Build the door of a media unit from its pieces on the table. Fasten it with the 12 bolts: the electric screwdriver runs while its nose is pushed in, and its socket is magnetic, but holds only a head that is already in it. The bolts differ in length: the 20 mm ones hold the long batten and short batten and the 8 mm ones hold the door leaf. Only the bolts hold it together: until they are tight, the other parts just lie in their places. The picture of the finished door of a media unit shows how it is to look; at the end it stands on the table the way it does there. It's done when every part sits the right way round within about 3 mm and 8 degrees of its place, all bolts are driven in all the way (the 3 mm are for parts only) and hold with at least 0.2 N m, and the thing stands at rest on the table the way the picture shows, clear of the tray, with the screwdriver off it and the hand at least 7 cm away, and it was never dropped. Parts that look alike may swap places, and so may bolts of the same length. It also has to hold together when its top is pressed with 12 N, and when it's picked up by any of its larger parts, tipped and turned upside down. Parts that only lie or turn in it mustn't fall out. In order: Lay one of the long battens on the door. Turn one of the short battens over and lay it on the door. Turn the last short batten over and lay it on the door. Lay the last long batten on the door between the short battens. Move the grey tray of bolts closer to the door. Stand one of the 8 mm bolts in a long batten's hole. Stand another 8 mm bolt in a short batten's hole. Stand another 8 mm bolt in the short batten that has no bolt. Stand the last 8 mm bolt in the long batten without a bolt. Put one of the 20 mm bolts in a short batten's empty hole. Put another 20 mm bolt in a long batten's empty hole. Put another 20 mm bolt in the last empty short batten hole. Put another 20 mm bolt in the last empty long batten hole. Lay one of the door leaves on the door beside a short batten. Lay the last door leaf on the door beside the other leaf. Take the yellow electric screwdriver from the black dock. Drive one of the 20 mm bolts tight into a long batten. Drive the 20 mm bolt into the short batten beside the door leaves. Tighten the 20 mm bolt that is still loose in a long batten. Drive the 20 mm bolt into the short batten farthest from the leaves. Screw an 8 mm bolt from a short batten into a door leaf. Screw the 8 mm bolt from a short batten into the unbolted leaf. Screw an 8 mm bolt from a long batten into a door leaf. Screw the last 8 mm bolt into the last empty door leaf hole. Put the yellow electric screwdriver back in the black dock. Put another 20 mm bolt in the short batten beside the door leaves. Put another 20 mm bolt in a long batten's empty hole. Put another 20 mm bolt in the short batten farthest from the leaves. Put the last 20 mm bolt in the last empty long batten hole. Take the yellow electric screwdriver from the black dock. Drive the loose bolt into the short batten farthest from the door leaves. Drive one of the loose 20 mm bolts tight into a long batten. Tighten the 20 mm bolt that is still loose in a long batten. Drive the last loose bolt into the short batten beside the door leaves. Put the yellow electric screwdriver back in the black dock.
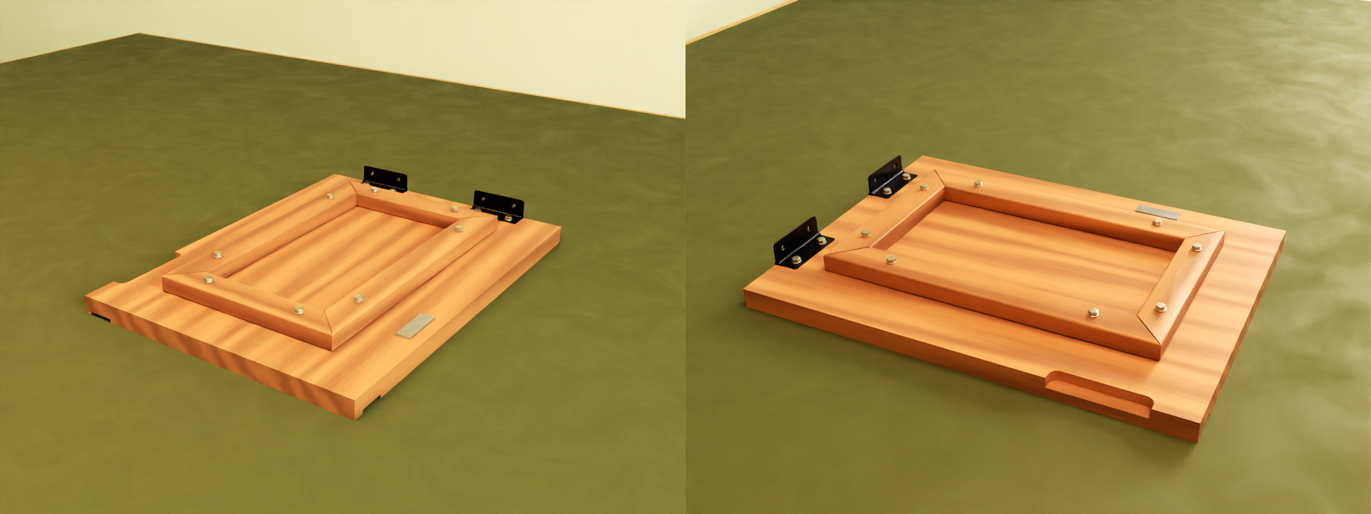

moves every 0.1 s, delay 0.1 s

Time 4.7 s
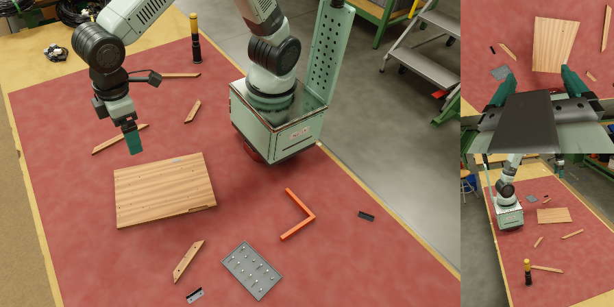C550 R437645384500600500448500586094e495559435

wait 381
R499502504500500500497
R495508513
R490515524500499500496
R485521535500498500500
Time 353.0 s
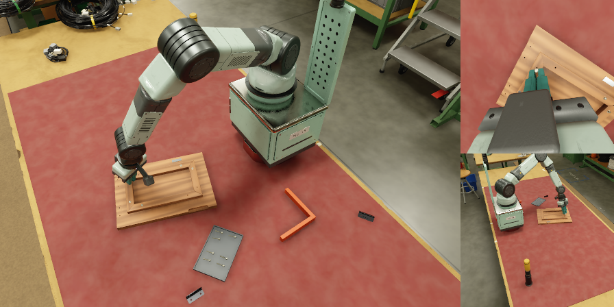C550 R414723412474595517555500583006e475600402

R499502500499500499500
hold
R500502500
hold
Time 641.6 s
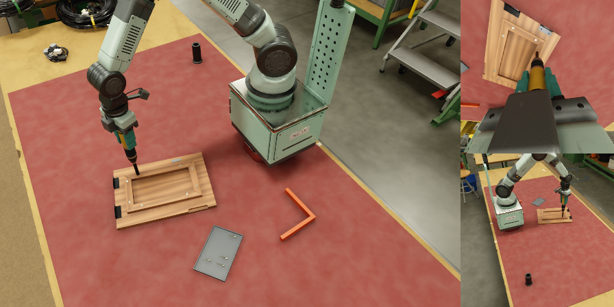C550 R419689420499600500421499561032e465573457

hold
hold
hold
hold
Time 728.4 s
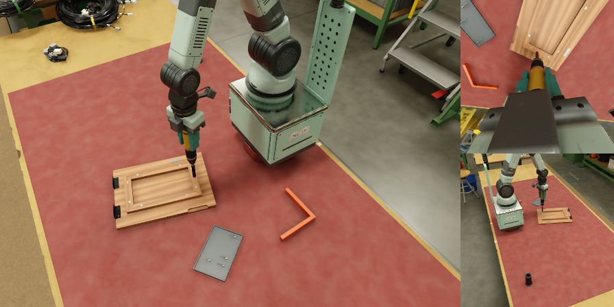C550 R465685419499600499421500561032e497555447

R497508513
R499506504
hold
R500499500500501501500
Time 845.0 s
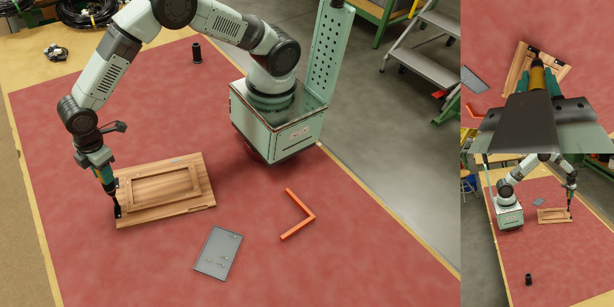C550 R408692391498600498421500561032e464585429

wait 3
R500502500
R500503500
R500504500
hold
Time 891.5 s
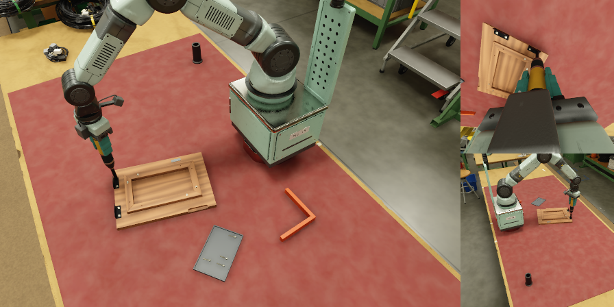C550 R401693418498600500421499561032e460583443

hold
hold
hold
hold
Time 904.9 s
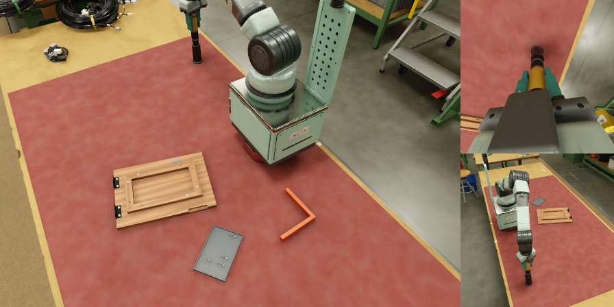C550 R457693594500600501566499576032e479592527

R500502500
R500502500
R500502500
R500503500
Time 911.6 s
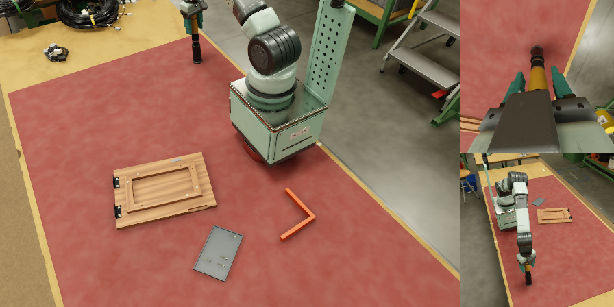C550 R457693594500600501566499575056e481591528

R499465500
R498461500
R498461500
R497467493499498500500
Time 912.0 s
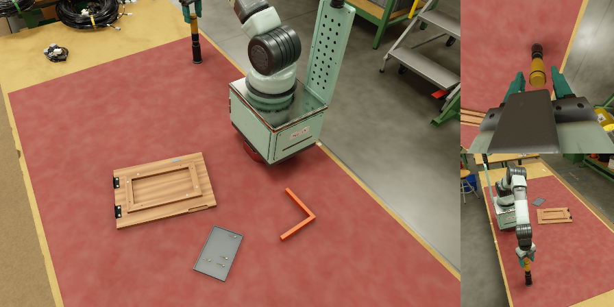C550 R457678594500600501566499575056e484584524

R496478483498495499503
R493490469498491497500
R490500457497487496497
R489507450497485496500
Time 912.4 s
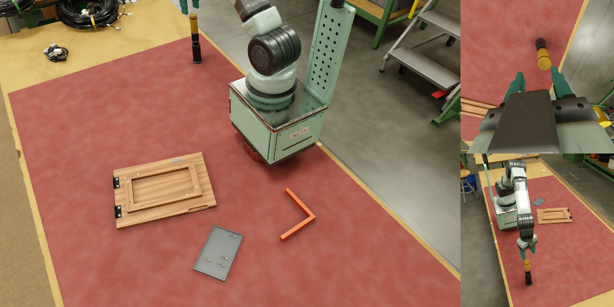C550 R455670588501600500560500580059e484579519

R490509447497485496492
R490509447498485495500
R489507449498485495500
R489508448498484495500
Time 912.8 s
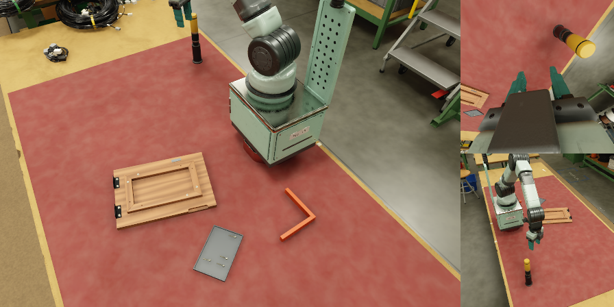C550 R450674564509600497539499592051e481572505

R490509448498485495500
R490511448498485495500
R489513447498485495496
R489512446499484495500
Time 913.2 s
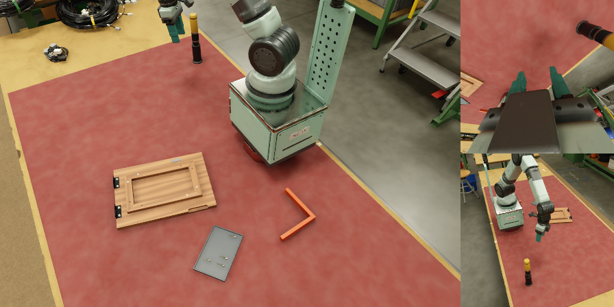C550 R446678542516599497518500598051e478569495

R490508449500485495495
R491506448500485495500
R493505448500485494500
R493506449500484494500
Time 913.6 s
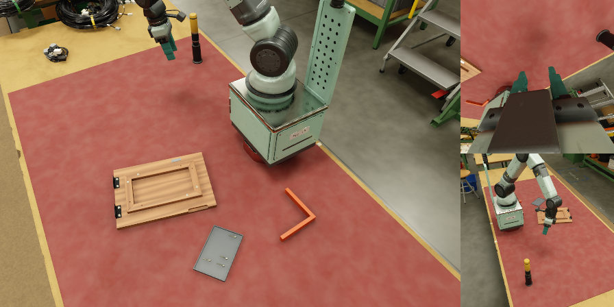C550 R442682520524597502495499600046e475567484

R494507450500484495497
R495508451500484495507
R496509452501484495500
R496509452502483494500
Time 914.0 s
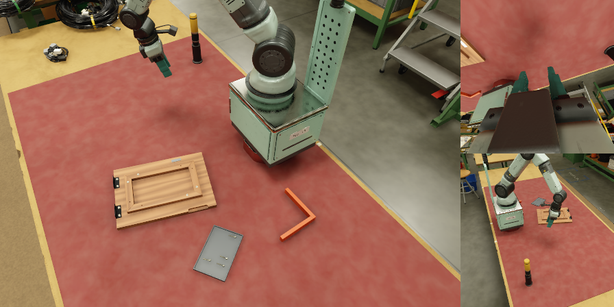C550 R440685499530595509472500596043e472568473

R497509451502482494496
R499508451502482495500
R500508450503482495500
R502509449503481495500
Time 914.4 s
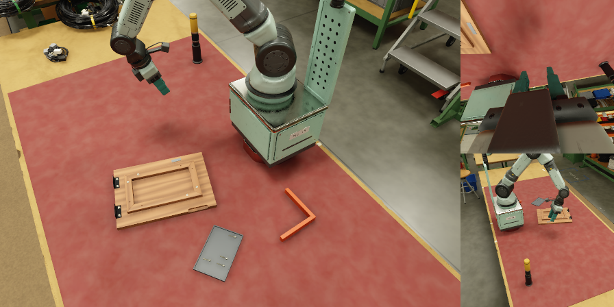C550 R439688481533592519451500587039e469570464

R503510450504481495497
R505510449504481495500
R506511448504480495500
R508510450505480496500
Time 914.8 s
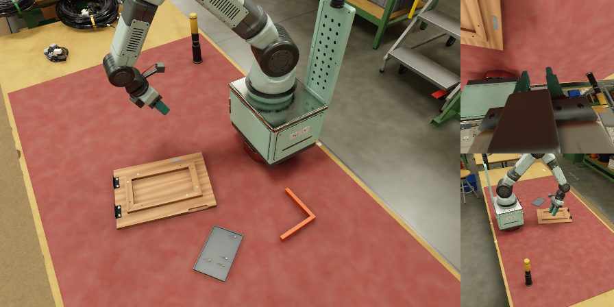C550 R440693457532588535427500568036e466575445

R508510451506480496496
R509511451506479496500
R511512452506479497500
R513511454506479497500
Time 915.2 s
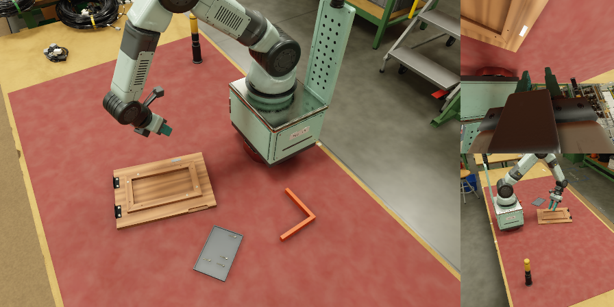C550 R444697436524582551410500543032e468581428

R514510455506480498496
R516511455506480498500
R519511456507479499500
R521511458507479499500
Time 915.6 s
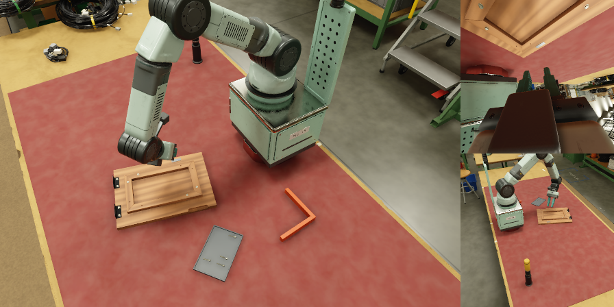C550 R451702417510577564401500515028e474589412

R523510460507479500496
R526510462507479500500
R527510465506480501500
R529510466506479501500
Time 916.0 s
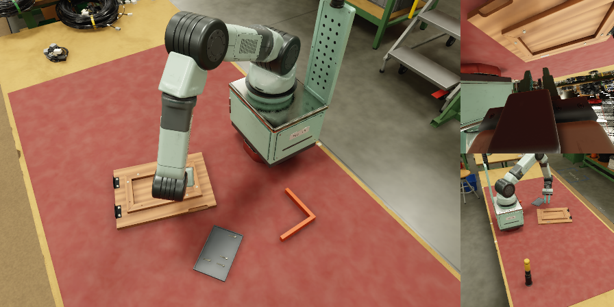C550 R461706401489569571401500485024e485596397

R531510466506479502496
R535510466507479502500
R537510467506480503500
R539510468506479504500
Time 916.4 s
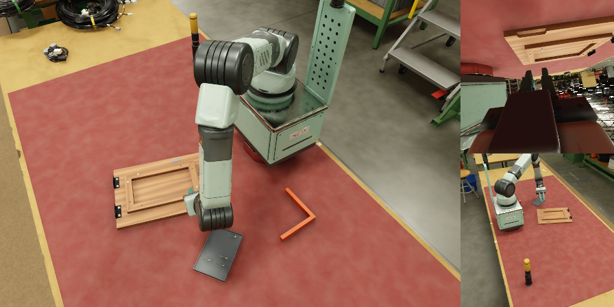C550 R474710386466562571410500456020e500604385

R539509470505480504496
R541509470505479504500
R539509470505479504500
R539511469505479505500
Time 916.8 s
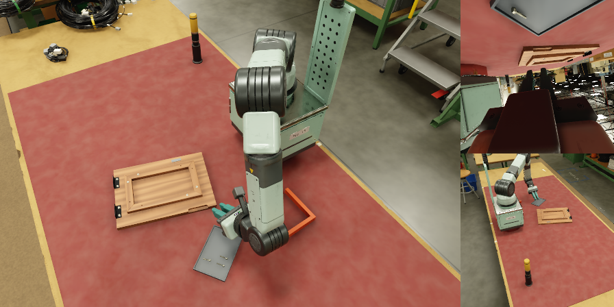C550 R489713375445555563424500435016e515610379

R538512468505479505497e542529490
R535514472504482505500
R530516476502484505500
R521519484501489503500
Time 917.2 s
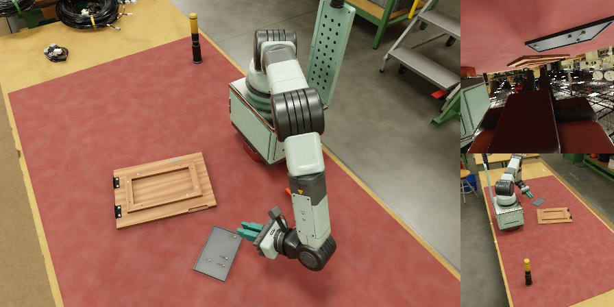C550 R505718363426547548446500416013e532622375

R510520494501495501500
R502515499
hold
R500501500
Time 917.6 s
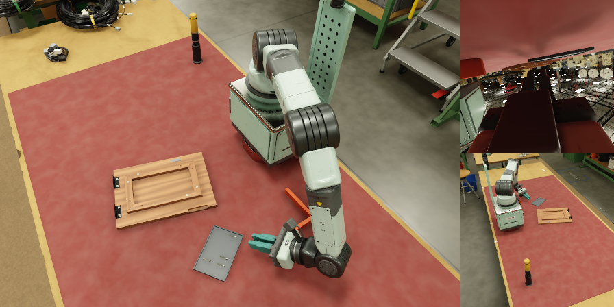C550 R511726359420544541455500411013e539631375

hold
hold
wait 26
R496500502501499500500
R488502507503499499500
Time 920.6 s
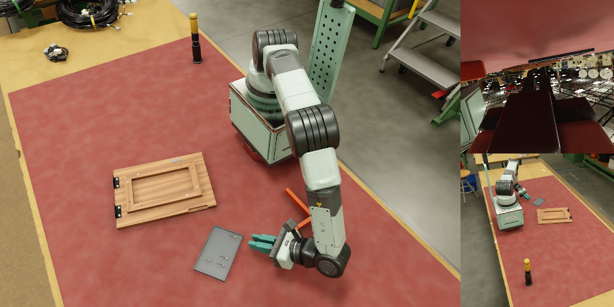C550 R511726359420544541455500411013e539631375

R479502512506499497500
R474500515507499497500
R475500514507499498500
R481503511505499498500
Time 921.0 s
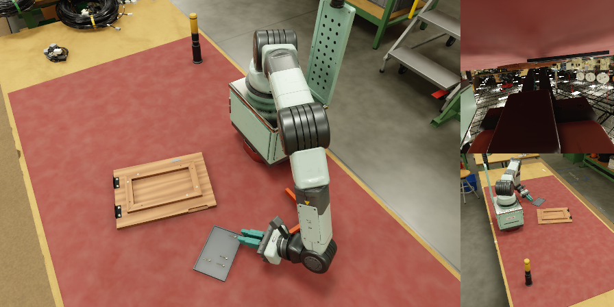C550 R501726364421543543457510410013e533629374

R488506507503499499500
R494507504502500500500
R497507502
hold
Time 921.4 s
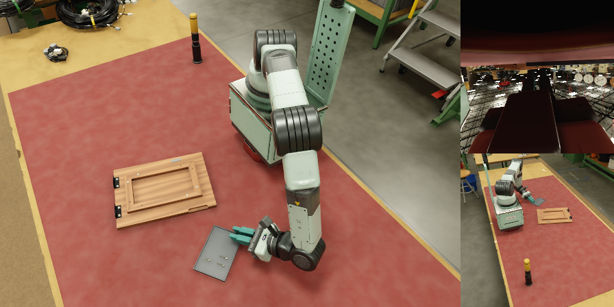C550 R498729366421542544457514411013e531631374

hold
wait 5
R499501499
hold
hold
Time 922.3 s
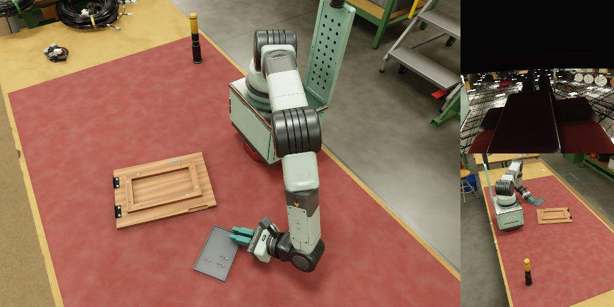C550 R497730366421542544457514411013e531632374

R500501500
hold
R500501500
R500501500
